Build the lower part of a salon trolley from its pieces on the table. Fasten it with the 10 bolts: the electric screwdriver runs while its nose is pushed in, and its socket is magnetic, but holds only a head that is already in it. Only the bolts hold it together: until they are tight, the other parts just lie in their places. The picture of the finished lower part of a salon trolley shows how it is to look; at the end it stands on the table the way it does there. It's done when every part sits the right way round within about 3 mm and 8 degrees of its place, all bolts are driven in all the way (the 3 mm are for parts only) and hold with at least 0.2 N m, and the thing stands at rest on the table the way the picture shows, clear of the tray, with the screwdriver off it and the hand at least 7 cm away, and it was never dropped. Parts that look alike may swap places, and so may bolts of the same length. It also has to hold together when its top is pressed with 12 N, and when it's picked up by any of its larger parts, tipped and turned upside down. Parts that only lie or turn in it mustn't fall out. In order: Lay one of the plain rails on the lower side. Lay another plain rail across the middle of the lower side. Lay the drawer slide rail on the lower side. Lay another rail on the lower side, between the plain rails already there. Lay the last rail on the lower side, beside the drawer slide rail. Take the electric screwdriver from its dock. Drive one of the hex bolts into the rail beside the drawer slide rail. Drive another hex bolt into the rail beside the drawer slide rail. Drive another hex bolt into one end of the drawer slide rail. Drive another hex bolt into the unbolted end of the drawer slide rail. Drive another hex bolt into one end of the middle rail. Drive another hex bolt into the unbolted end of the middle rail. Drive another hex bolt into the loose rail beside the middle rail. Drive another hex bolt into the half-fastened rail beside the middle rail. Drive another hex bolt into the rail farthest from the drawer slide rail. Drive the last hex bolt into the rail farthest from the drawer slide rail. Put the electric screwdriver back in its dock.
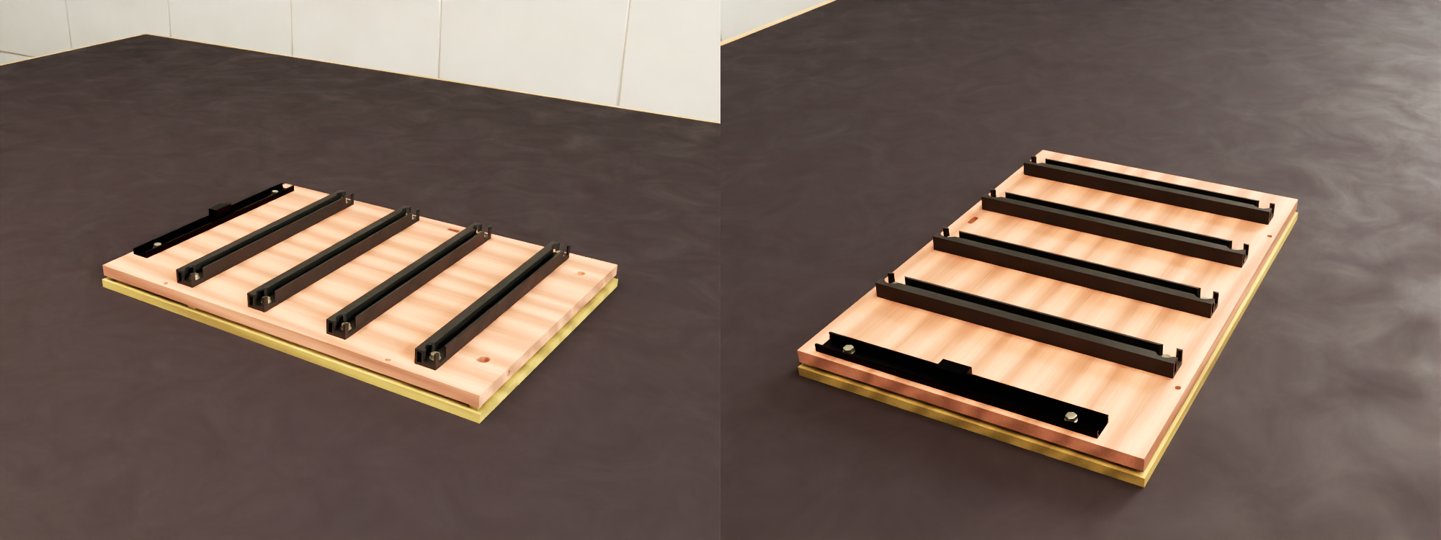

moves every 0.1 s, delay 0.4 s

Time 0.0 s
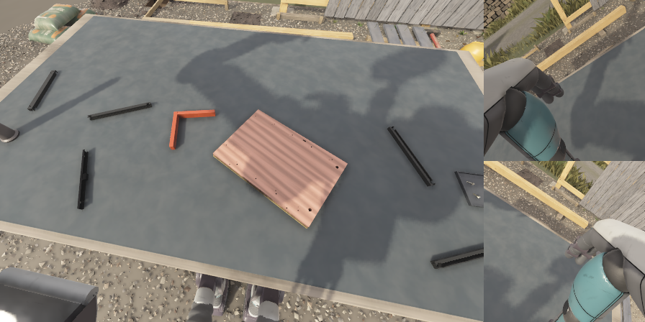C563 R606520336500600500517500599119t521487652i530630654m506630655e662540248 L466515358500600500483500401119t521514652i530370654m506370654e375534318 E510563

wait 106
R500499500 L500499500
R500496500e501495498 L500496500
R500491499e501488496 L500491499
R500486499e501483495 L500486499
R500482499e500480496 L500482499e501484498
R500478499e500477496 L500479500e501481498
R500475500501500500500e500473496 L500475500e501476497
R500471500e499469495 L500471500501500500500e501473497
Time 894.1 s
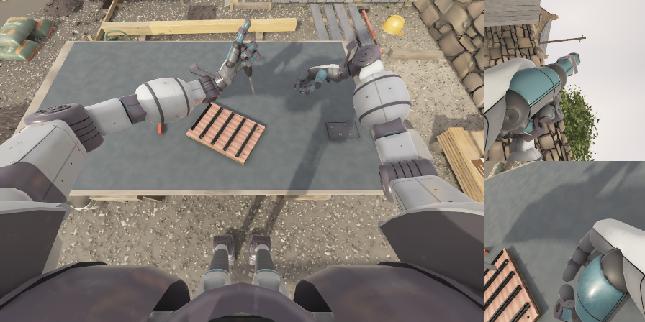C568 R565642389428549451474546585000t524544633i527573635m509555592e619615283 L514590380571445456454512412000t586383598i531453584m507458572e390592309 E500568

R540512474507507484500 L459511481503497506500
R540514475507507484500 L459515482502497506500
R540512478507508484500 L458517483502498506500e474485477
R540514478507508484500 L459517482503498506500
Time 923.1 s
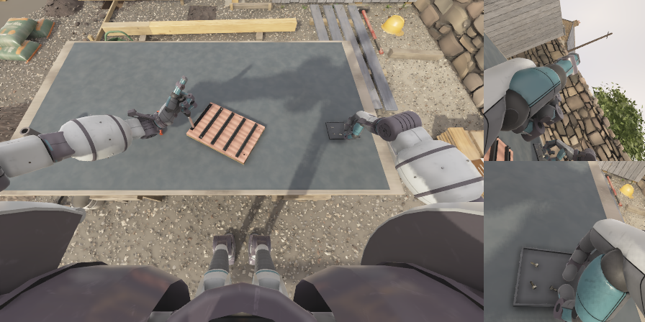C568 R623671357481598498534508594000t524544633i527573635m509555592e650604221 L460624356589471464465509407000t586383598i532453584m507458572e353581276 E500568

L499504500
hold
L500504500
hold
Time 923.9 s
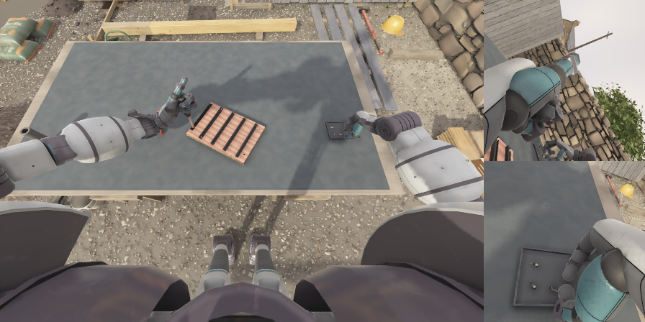C568 R623671357481598498534508594000t524544633i527573635m509555592e650604221 L460625356589471464465509407000t586383598i532453584m507458572e353584273 E500568

L499504500
hold
L500504500
hold
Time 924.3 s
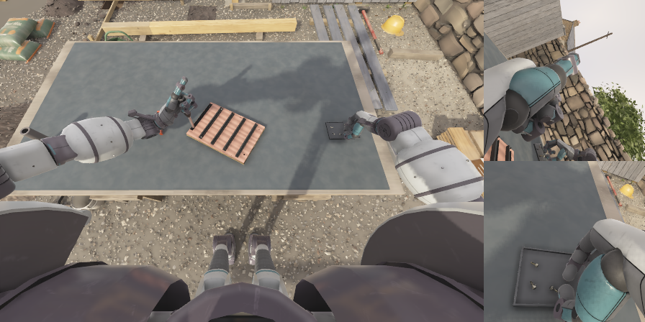C568 R623671357481598498534508594000t524544633i527573635m509555592e650604221 L460625356589471464465509407000t586383598i532453584m507458572e353584273 E500568

L499504501
L499504500
L499504500
hold
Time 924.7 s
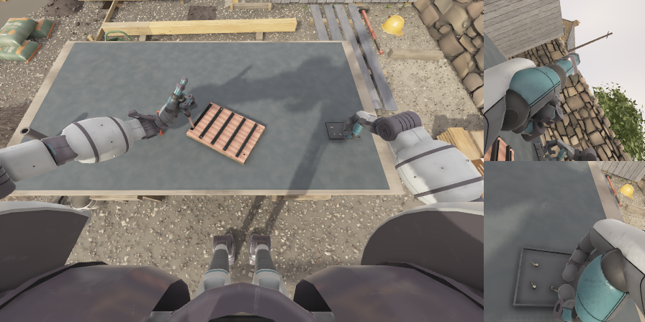C568 R623671357481598498534508594000t524544633i527573635m509555592e650604221 L460625356589471464465509407000t586383598i532453584m507458572e354584273 E500568

hold
hold
L499504500
hold
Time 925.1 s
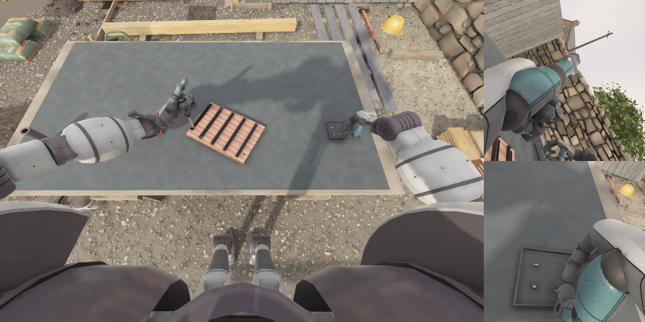C568 R623671357481598498534508594000t524544633i527573635m509555592e650604221 L460625356589471464465509407000t586383598i532453584m507458572e353584273 E500568

hold
L500504501
hold
L499504500
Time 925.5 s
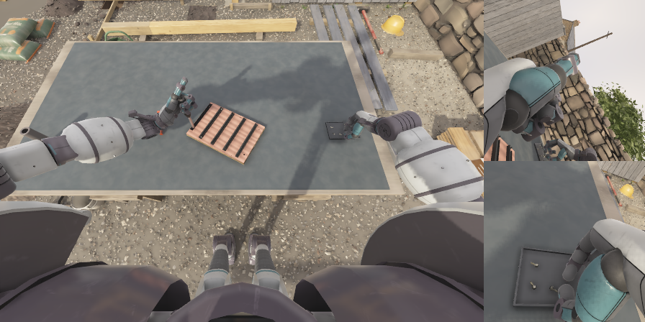C568 R623671357481598498534508594000t524544633i527573635m509555592e650604221 L460625356589471464465509407000t586383598i532453584m507458572e354584273 E500568

hold
L499504500
Li500500495
hold
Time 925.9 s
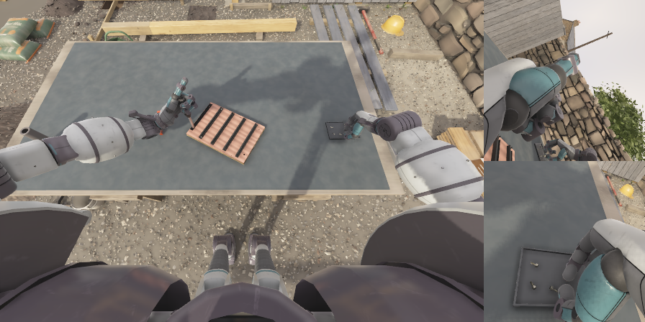C568 R623671357481598498534508594000t524544633i527573635m509555592e650604221 L460626356589471464465509407000t586383598i532453584m507458572e354585273 E500568

hold
hold
hold
hold
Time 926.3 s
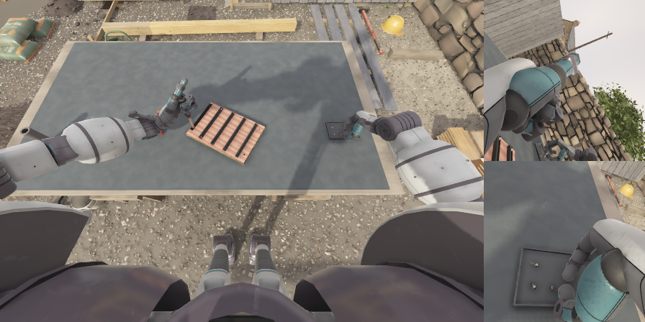C568 R623671357481598498534508594000t524544633i527573635m509555592e650604221 L460626356589471464465509407000t586383598i532453584m507458572e354585273 E500568

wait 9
L498503500
L498501501499499498500
L498500502499498498500
L499500502499496499500
L499499502499496499500
L499498502499496499500
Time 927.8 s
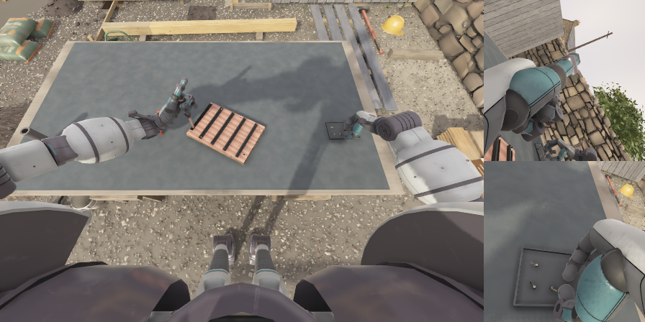C568 R623671357481598498534508594000t524544633i527573635m509555592e650604221 L460625356589471465466509406000t586383598i532453584m507458572e353584273 E500568

L499499502500496499500
L500498501500497500500
L501498500500497500500
L502498500500497500500
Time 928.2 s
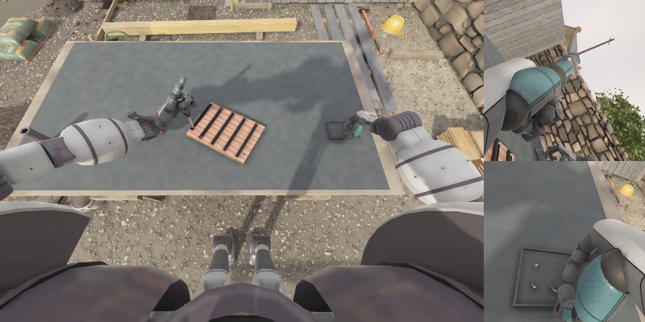C568 R623671357481598498534508594000t524544633i527573635m509555592e650604221 L460624357590470469470508405000t586383598i532453584m507458572e353584271 E500568

L503498501500497501500
L502498501
L500498500501501501500
L499498499501502501500
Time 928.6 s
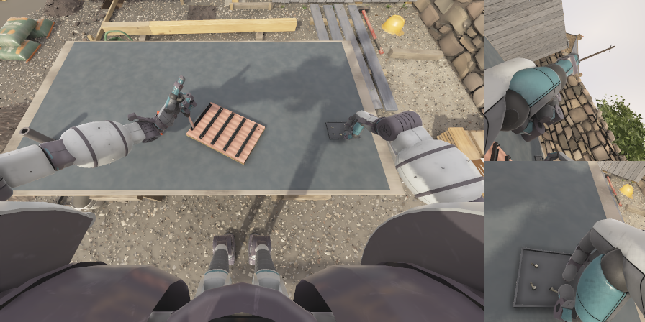C568 R623671357481598498534508594000t524544633i527573635m509555592e650604221 L460624357591469474475508403000t585383598i531453584m507458572e352585269 E500568

L500499498501502501500
L500501498500502501500
L500500499500501501500
hold
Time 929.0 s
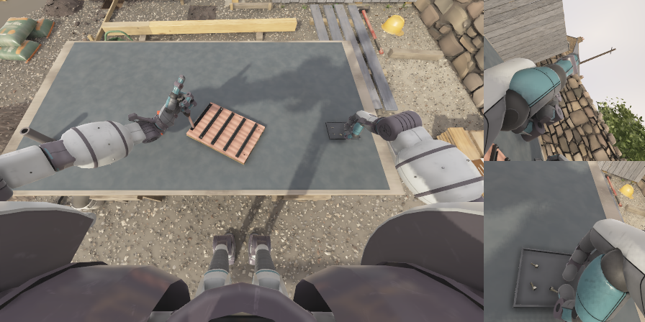C568 R623671357481598498534508594000t524544633i527573635m509555592e650604221 L460623358591469474475509404000t585383598i531453584m507458572e352585269 E500568

L500500500
hold
hold
hold
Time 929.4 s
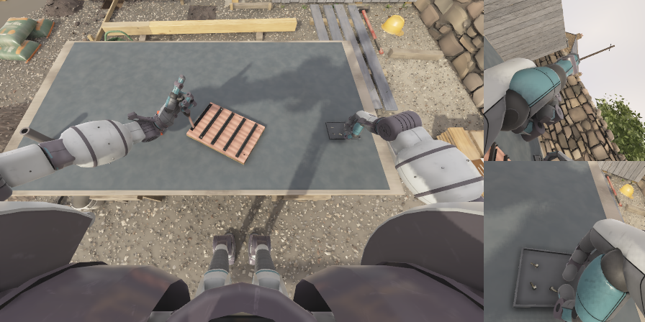C568 R623671357481598498534508594000t524544633i527573635m509555592e650604221 L460623357591469472474508404000t585383598i531453584m507458572e352585270 E500568

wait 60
R497503500500503500500
R494507500500507500500
R493509500500507500500
R496508500
R498507500
R500506500
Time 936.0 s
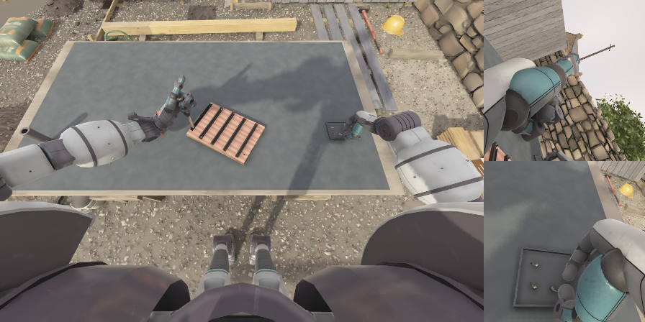C568 R622672357481598499537508593000t524544633i527573635m509555592e647607221 L460623357591469472474508404000t585383598i531453584m507458572e352585270 E500568

R500505500
R500504500
R500503500
R501504500
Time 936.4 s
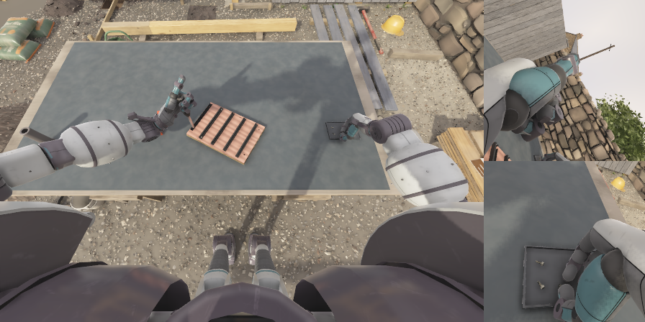C568 R621676357481598500541508591000t524544633i527573635m509555592e645610221 L460623357591469472474508404000t585383598i531453584m507458572e352585270 E500568

Ri500501501
Ri499501502
Rt499502501i499500502
Rt500505500i500497501
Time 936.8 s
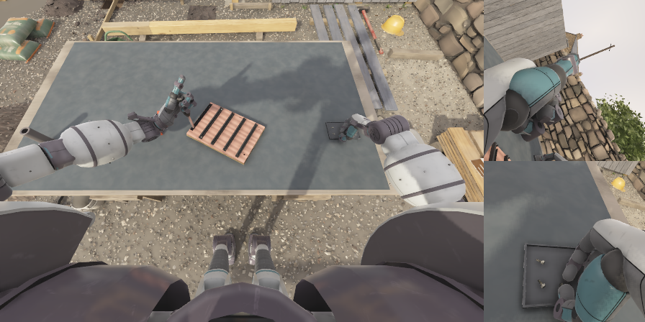C568 R621677358481598500541508591000t525544633i527572634m509555592e645610221 L460623357591469472474508404000t585383598i531453584m507458572e352585270 E500568

Ri500497501
Rt500504500i500496501
Rt499503500i500497501
Rt500499500i500501501
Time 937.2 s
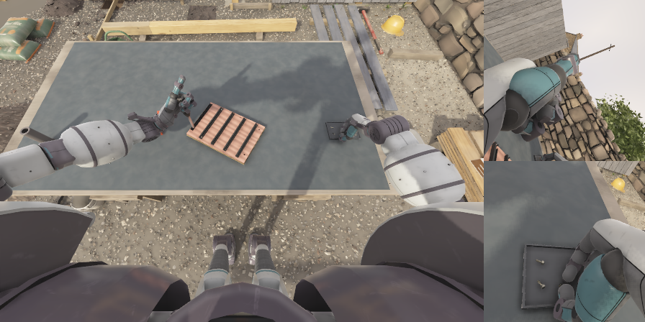C568 R621677358481598500541508591000t524545633i527571635m509555592e645610221 L460623357591469472474508404000t585383598i531453584m507458572e353585270 E500568

Rt500501499i500499499m500500499
Rt500503499i500497499m500499496
hold
Rt500503499m500500496
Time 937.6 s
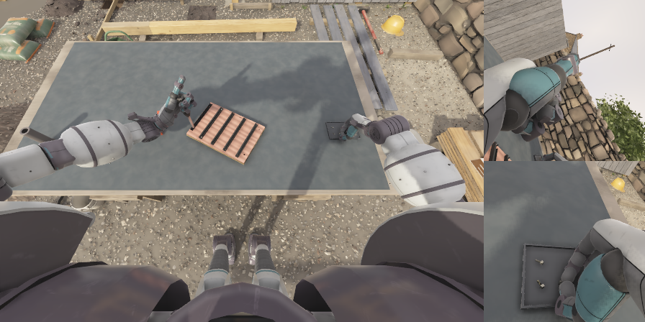C568 R621677358481598500541508591000t524549633i528567635m509555592e645610221 L460623357591469472474508404000t585383598i531453584m507458572e352585270 E500568

Rm500500496
Rm500500496
Rt500502499m500500496
Rm500500496
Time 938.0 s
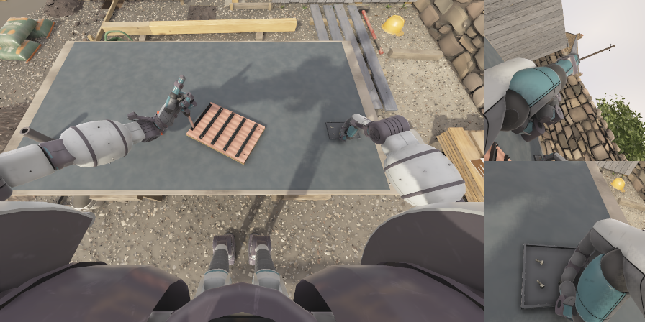C568 R621677358481598500541508591000t524550633i528567634m509554588e645610221 L460623357591469472474508404000t585383598i531453584m507458572e352585270 E500568

Rm500501497
hold
hold
hold
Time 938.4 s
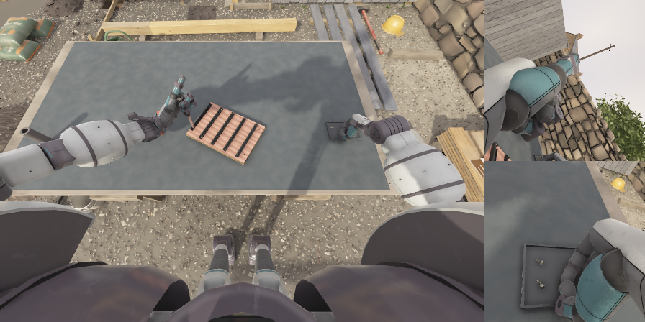C568 R621677358481598500541508591000t524550632i528566634m509554583e645610221 L460623357591469472474508404000t585383598i531453584m507458572e352585270 E500568

Rm500500501
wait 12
Rt500501500
hold
hold
hold
hold
hold
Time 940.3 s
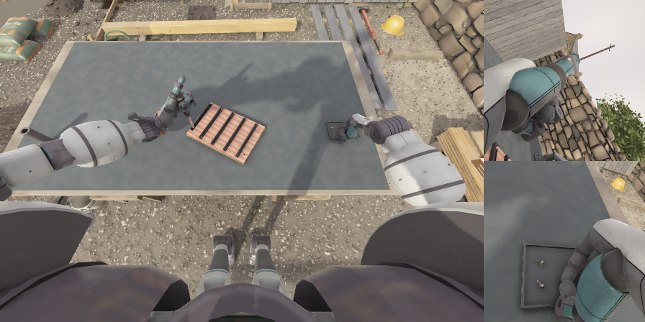C568 R621677358481598500541508591000t524550632i528566634m509555582e645610221 L460623357591469472474508404000t585383598i531453584m507458572e352585270 E500568

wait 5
R499502499 L500498500
R499501499 L500496500
R499497499 L500491501
R500493499t500502500 L501486502
R498486500 L502482502
R496480501500499501500i501497498 L505480503500500500500
R489477505500498503500 L507479507500500499500
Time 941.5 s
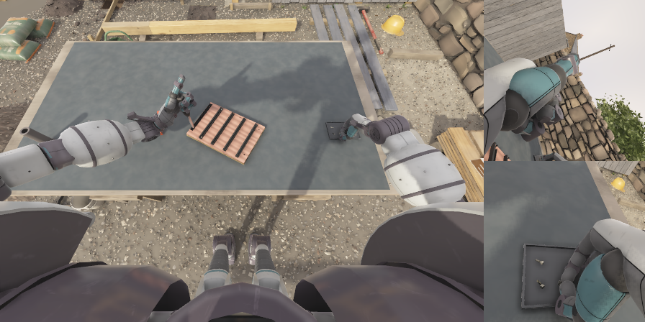C568 R621677358481598500541508591000t524550633i528566635m509555582e645610221 L460622357591469472474508404000t585383598i531453584m507458572e352584269 E500568

R481477509499496506500 L509479511500500498500
R471480513498494509500 L510478514500500497500
R464483516498493511500 L512476514501500497500
R458486518498492513500 L512476513501500497500
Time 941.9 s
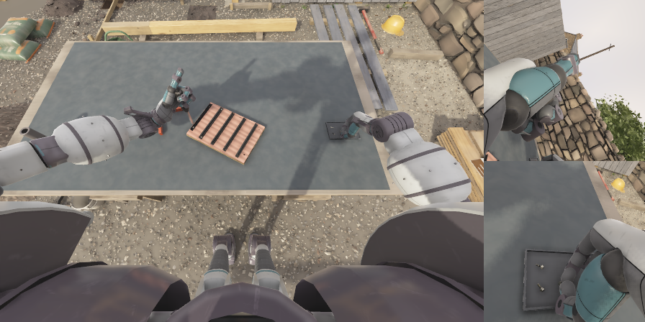C568 R620671358480598500540508591000t524550633i528566635m509555582e646608221 L461616358591469472474508404000t585383598i531453584m507458572e350582269 E500568

R454487520499492514500 L512477513500500497500
R453487521499492514500 L512477514500500497500e506498513
R452486521498492514500 L512477514501500497500
R452487520498491514500 L512477514500500498500
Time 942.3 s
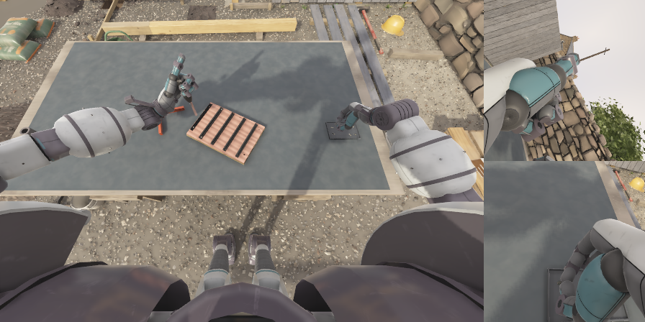C568 R608662363470595496532514594000t524550633i528566635m509555582e647608228 L465606364589465472474510404000t585383598i531453584m507458572e352582273 E500568

R454489519499491514500 L513477513500500497500
R455489519499492514500 L514476514501500497500
R453488519498492514500 L513477515500500497500
R453487520498492514500 L513475516500500497500
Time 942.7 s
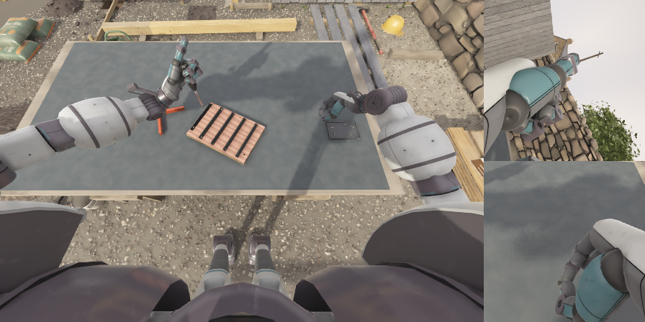C568 R585655372450586488515522596000t524550633i528566635m509555582e639614244 L471595370587460471474512404000t585383598i531453584m507458572e355581279 E500568

R454490520499492514500 L512476515500500497500
R454491520499492514500 L512476514501500497500
R452491519498492514500 L512476513501500497500
R451490520499492514500 L512477514500499498500
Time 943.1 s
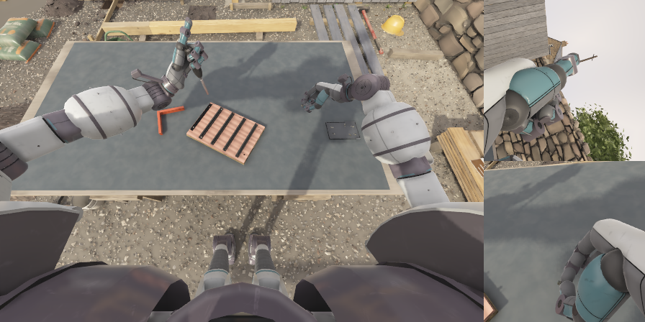C568 R564650379437574478498526596000t524550633i528566635m509555582e629620258 L476584377584455470474513404000t585383598i531453584m507458572e359582285 E500568

R451490520499492514500 L511477514500499498500
R452491521498492514500 L511475514500500497500
R453492521498492514500 L512475514500500497500
R452494520499492513500 L513477513500500497500
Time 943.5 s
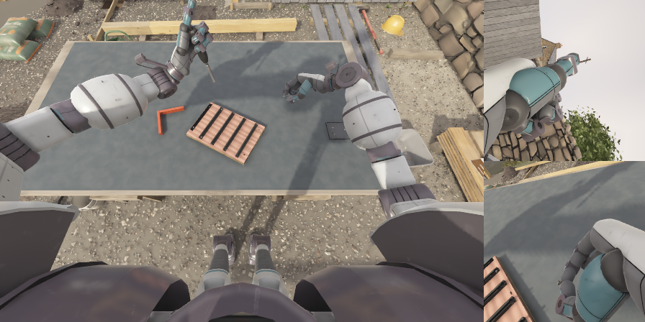C568 R543645387426559468480526594000t524550633i528566635m509555582e614624272 L481574383582451470474516405000t585383598i531453584m507458572e363583290 E500568

R451494519499493513500t501502500 L512476513500500497500
R455494517499493512500 L511477512500500497500
R462496515499494511500 L510482510500499498500
R473497511499496508500 L509487507500499498500e508499509
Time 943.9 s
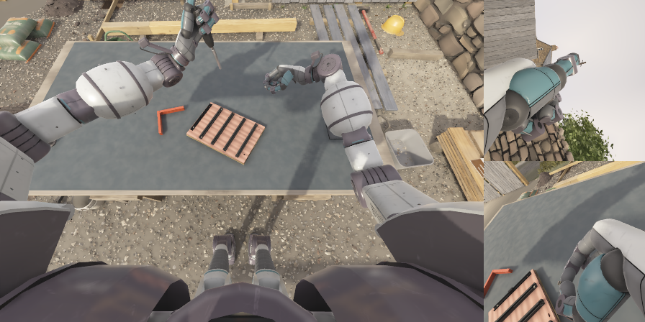C568 R522641396420542456463523590000t524550633i528566635m509555582e597625286 L486564389580448470475517405000t585383598i531453584m507458572e368583296 E500568

R484498508499497505500 L506490505
R493498505i500496498 L504494502
hold
hold
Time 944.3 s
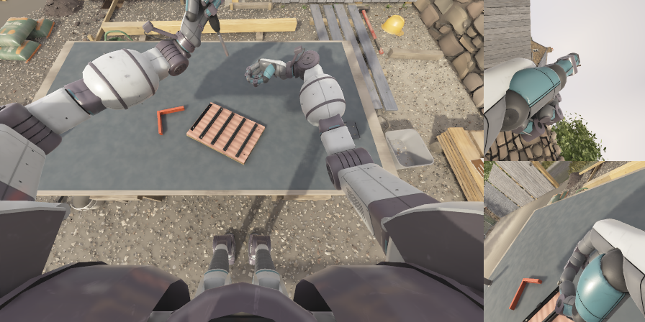C568 R504638402419527447450517585000t525550633i528566635m509555582e581623298 L491556394577444469475518405000t585383598i531453584m507458572e373582301 E500568

hold
R500500500
hold
hold
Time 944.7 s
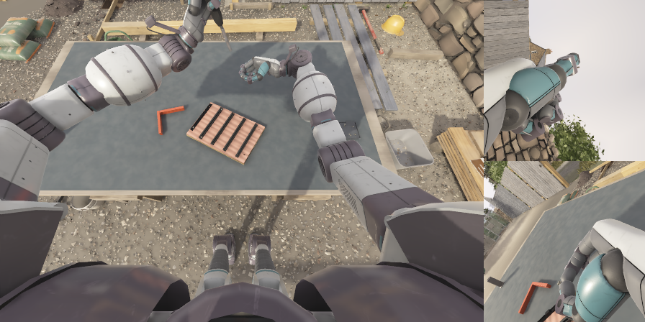C568 R501638404420524446448516584000t525550633i528566635m509555582e579621300 L492554395577443470476518405000t585383598i531453584m507458572e373582301 E500568

hold
Rt500502499
hold
hold
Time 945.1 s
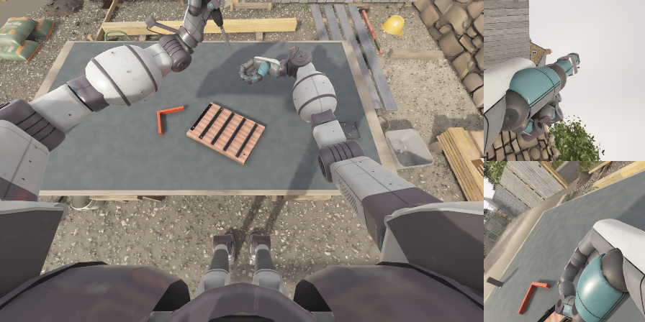C568 R501638404420525446448516584000t525550633i528566635m509555582e579621300 L492554395577443470476518405000t585383598i531453584m507458572e373582301 E500568

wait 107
L500500500501501500500
L498504499502502499500
L496510498502502497500
L494522496504504495500
L491532494506507492500
L489539493507509490500
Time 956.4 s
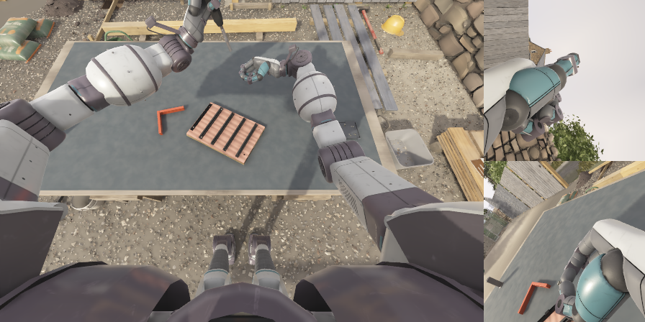C568 R501638404420525446448516584000t525550633i528566635m509555582e579621300 L492554395576443468475519405000t585383598i531453584m507458572e374582302 E500568

L488542492508510489500
L491540492507509490500
L496534493506507492500i500499495
L501525495504505495500
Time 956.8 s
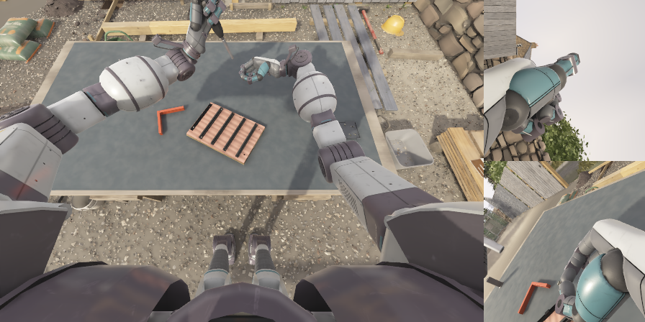C568 R501638404420525446448516584000t525550633i528566635m509555582e579621300 L488564392568439460471527408000t585383598i531453584m507458572e377587303 E500568

L505517499
L505509500501501499500
L504505500
L502501500
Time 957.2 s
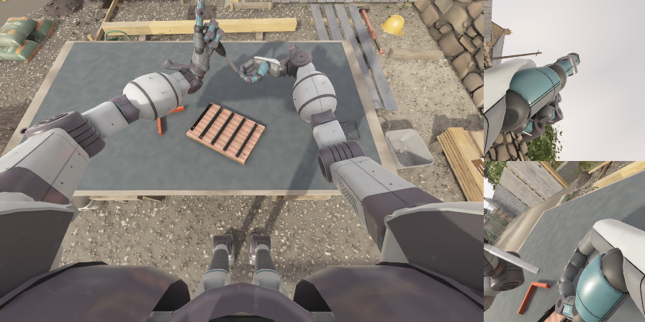C568 R501638404420525446448516584000t525550633i528566635m509555582e579621300 L485581389555435448465539415000t585383598i531454583m507458572e390597305 E500568

L501500500501500500500
hold
hold
hold
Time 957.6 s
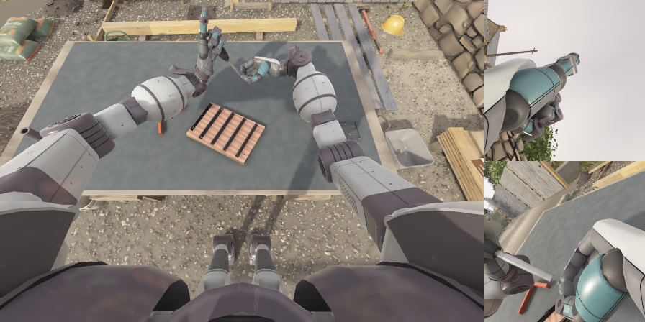C568 R501638404420525446448516584000t525550633i528566635m509555582e579621300 L486584389554434447465540415000t585383598i531454583m507458572e393599306 E500568

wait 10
Rt499502499
hold
hold
hold
Rt500502499
hold
hold
hold
hold
hold
hold
hold
hold
hold
Rt501502499
hold
hold
hold
hold
